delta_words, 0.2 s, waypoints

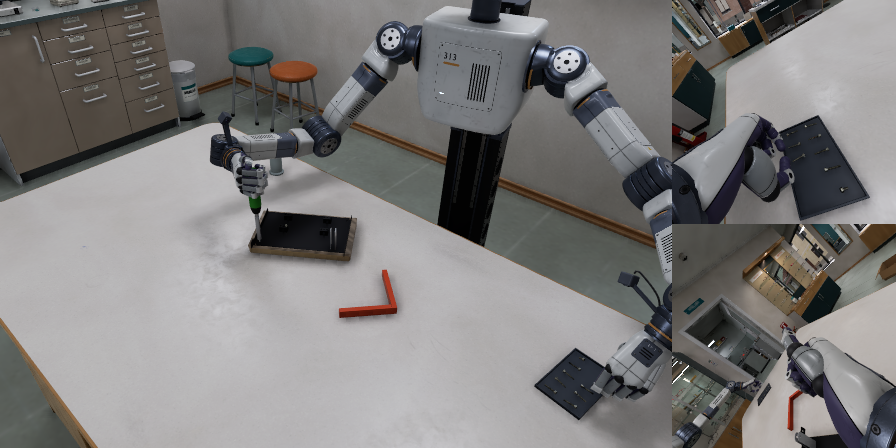R -141 617 1044, 95 -1 -31, -31 -4 -95, 0, tips 54 100 78, 22 36 66, 6 34 71, -11 38 76, -29 47 79. L 501 818 609, -16 97 17, 73 0 68, 1, tips 17 -35 107, 19 -59 107, 6 -43 74, -10 -40 66, -21 -39 59. Base. Camera 856, 0 59 81, 100 0 0

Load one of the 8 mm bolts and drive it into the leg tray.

R left 1 near 1 tipaway 1t500500500i500501499m500502497r500501497l500501499 L left 1 near 1 close 1t500500500i499501500m500500500r500500499l500500500 B500499500
